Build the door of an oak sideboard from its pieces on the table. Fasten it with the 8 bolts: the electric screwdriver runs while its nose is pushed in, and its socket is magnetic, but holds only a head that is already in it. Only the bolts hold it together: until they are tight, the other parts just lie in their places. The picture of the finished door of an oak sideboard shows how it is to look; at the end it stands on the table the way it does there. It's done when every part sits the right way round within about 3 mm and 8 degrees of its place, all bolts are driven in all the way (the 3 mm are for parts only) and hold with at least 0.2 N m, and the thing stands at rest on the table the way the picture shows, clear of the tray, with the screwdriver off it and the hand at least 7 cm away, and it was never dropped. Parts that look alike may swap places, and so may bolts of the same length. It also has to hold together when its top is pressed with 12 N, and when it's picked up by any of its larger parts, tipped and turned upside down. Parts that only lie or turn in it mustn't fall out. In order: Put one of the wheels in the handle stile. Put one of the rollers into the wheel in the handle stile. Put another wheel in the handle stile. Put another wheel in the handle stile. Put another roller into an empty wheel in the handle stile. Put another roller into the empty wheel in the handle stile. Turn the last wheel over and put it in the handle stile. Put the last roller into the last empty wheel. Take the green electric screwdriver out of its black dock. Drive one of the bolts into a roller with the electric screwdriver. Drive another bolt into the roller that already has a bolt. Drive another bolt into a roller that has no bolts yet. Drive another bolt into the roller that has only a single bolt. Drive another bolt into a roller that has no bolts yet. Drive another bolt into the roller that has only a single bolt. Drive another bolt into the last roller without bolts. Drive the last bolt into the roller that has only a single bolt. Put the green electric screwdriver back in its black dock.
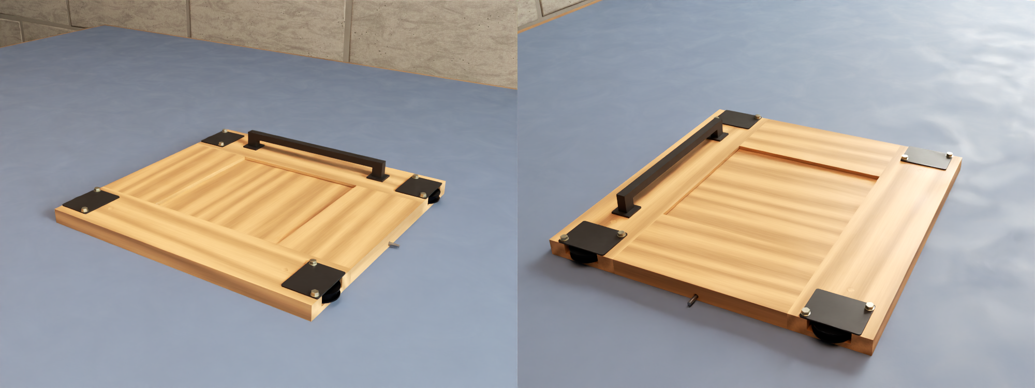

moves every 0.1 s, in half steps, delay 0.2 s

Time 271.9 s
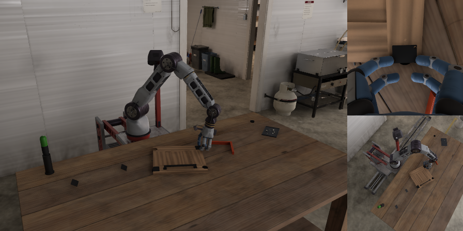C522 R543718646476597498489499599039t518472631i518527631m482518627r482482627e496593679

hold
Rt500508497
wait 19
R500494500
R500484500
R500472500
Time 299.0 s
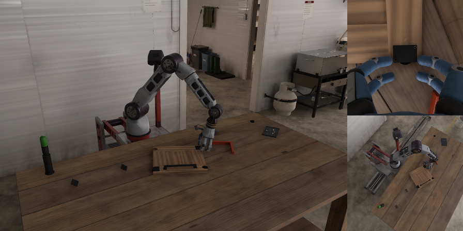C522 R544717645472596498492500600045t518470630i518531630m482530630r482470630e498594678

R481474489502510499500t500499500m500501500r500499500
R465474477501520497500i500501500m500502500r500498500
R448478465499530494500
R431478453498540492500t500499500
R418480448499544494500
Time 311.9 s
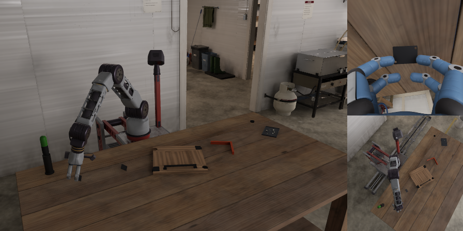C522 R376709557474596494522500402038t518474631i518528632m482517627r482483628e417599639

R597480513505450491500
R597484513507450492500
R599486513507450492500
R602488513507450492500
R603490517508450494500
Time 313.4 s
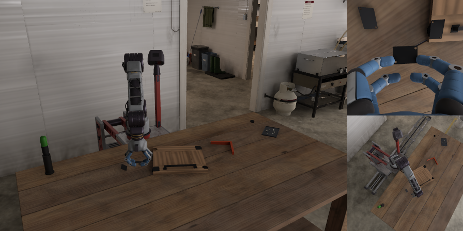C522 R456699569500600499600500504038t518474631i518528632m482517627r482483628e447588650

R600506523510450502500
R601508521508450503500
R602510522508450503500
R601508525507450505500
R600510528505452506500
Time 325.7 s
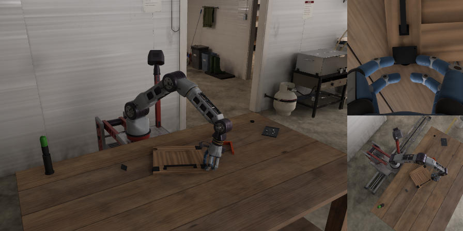C522 R547717591473596498495501600038t518473631i518528631m482517627r482483628e501614650

Ri496488495
Ri496488495
Ri496488495
Ri496488495
R502500499i496488495
R501500502i496488495
Ri496488495
Ri496488495
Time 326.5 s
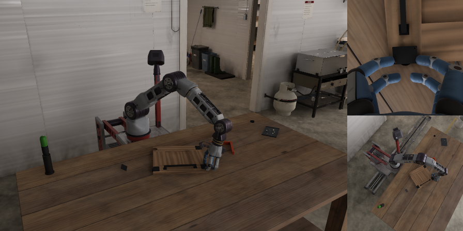C522 R547717591473596498495501600038t518473631i518528631m482517627r482483628e501614650

Ri496488494
R499502498i496488494
Ri496488495
Ri496488495
R500500500i496488495
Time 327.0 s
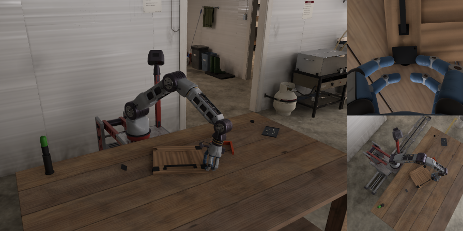C522 R547718591473596498494500600038t518473631i518527631m482517627r482483628e501614650

Ri496488495
Ri496488495
Ri496488495
Ri496489495
Ri496489495
Ri496489495
Ri496489495
Ri496489495
Ri496489495
Ri496489495
Ri496489496
Ri495489496
Ri495489496
Ri495489495
Ri495489495
Ri495489496
Ri495489496
Ri495489496
Ri495489496
Ri495489496
Ri495489496
Ri495489496
Ri495489496
Ri495489496
Ri495489496
Ri495489496
Ri495489496
Ri495489496
Rt501508497i495489496
Ri495489496
Ri495489496
Ri495489496
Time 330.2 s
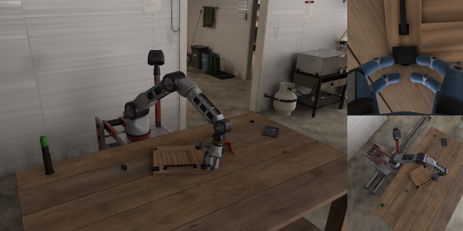C522 R547718591473596498495501600038t518473631i518528631m482517627r482483628e501614650

Ri495489495
Ri495488495
Ri495488496
Ri495489496
Ri495489496
Ri495488495
Ri495488495
Ri495488496
Ri495489496
Ri496489496
Ri496488495
Ri496488495
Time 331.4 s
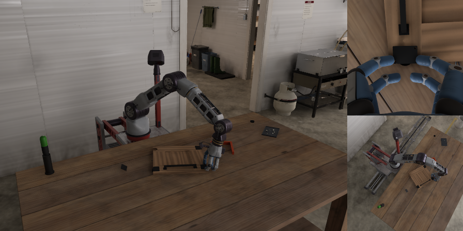C522 R547718591473596498495501600038t519473631i518528631m482517627r482483628e501614650

Ri496488496
Ri496488496
Ri496488496
Ri496488495
Ri496488495
Ri496488495
Ri496488495
Ri496488495
Ri496488495
Ri496488495
Ri496488495
Ri496488495
Ri496488495
Ri496488495
Ri496488495
Ri496488495
Ri496488495
Ri496488495
Ri497488495
Ri497488495
Ri497488495
Ri497488495
Ri497488495
Ri497488495
Ri497488495
Ri497488495
Ri497488496
Ri497488496
Ri497488495
Ri497488495
Ri497488495
Ri497488495
Ri497488495
Ri497488495
Ri497488495
Ri497488495
Ri497488495
Ri497488495
Ri498488495
Rt500507497i498490496
Rt500503499i499495498
Rt500499500i500500501
Ri500501500m500501500r500499500
Rt500499500
Rt500499500i500502500m500503501r500497501
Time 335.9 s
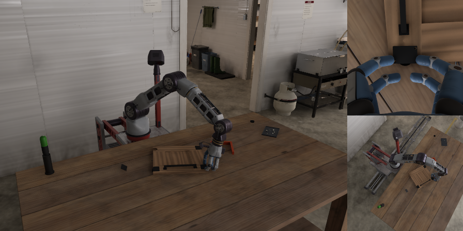C522 R547718591473596498495501600039t519473631i518528631m482517627r482483628e501614650

Rt500497500i500504500m500506501r500494501
Rt500495500i500506503m500510502r500490502
Rt500497499i500506503m500509502r500490502
Rt499499499i500506503m500507501
Rt499501500i500506503m500504501r500496501
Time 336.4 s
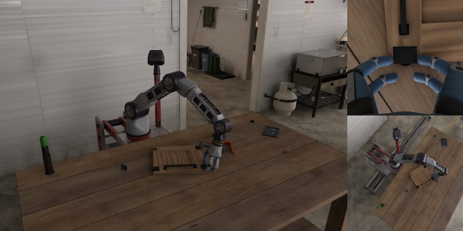C522 R547717591473596498494501600046t519469631i518531632m482525629r482475629e501614650

hold
Rt500501500i500506503
hold
hold
Ri500506502
hold
Ri500507502
hold
hold
hold
Ri500506503
hold
hold
hold
hold
hold
hold
hold
hold
hold
hold
hold
hold
hold
hold
hold
Ri500506502
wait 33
R499502503
R499494503
R499482503t500501500i500497497m500499500r500501500
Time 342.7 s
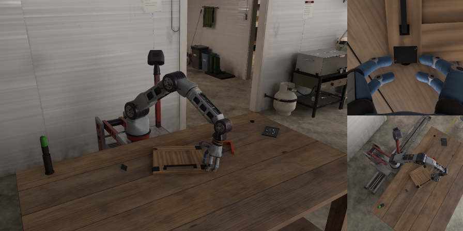C522 R547717591473596498494500600049t518470631i518535634m482530630r482470630e501614650

R501474502i500493495
R500470500i500492496
R500466500t500501500i500495498
R500468500
R500478500
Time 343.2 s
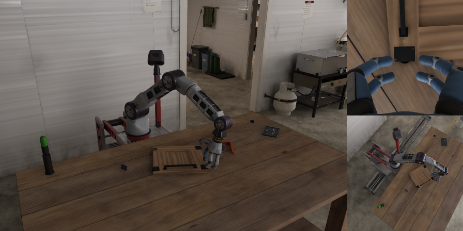C522 R547712592473596498494501600045t518470631i518532631m482529630r482471630e500612651

R500486500i500499500
hold
hold
hold
hold
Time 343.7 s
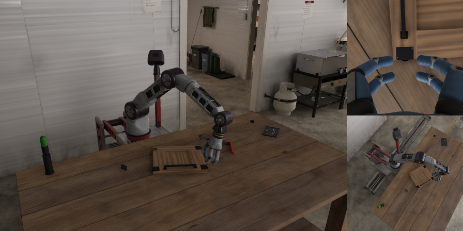C522 R547707591473596498495501600042t518471631i518529630m482529630r482471630e499610652

hold
B500502500
B500509500
B500520500
R500500500 B499532501
B499542501
B500550501
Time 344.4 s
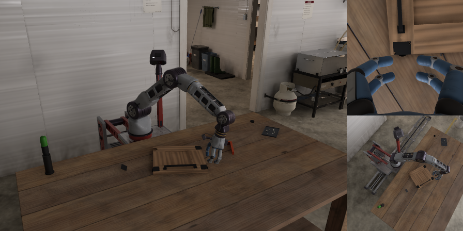C522 R552707594473596498495501600042t518471631i518529630m482529630r482471630e502610654

B500557501
B500562501
B500565501
B500566501
B500566501
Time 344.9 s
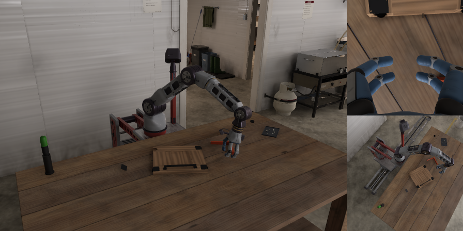C522 R575707608473596498494501600042t518471631i518529630m482529630r482471630e527610668

B499564501
B500559501
B501552501
B500544500
B499535500
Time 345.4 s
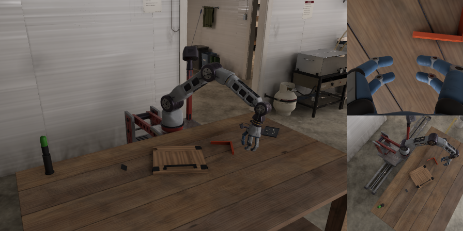C522 R609707628473596498494501600042t518471631i518529630m482529630r482471630e557610687

B500525500
B501513501
hold
hold
hold
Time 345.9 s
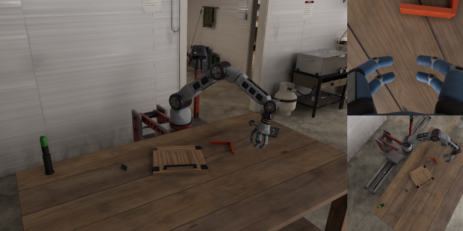C522 R621707635473596498494501600042t518471631i518529630m482529630r482471630e572610695

hold
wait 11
R501500502
R501500517500506504500
R506498535500512509500
R510496557500520513500
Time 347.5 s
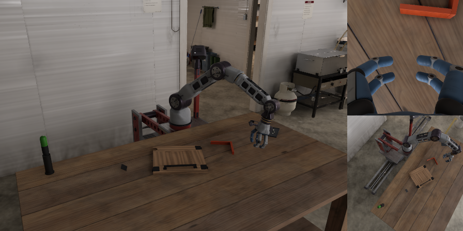C522 R621707635473596498494501600042t518471631i518529630m482529630r482471630e572610695

R511494574501526517500
R514494591504530522500
R515496601505534524500
R516498603506536526500
R517498600508536525500
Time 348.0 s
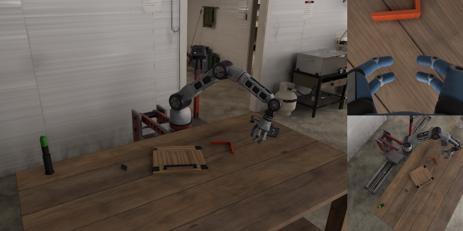C522 R623705652461592505513500599042t518471631i518529630m482529630r482471630e578610701

R520500601511536523500
R519500604513536523500
R518504602514536524500
R519504600516536524500
R522504598517538521500
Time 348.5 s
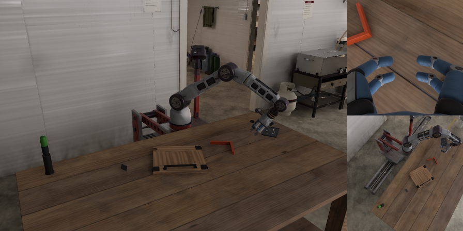C522 R628704681447580527545501589042t518471631i518529630m482529630r482471630e586615707

R523502600518538520500
R524504602520538519500
R524506602521538516500
R523504600523538516500
R521506601525540515500
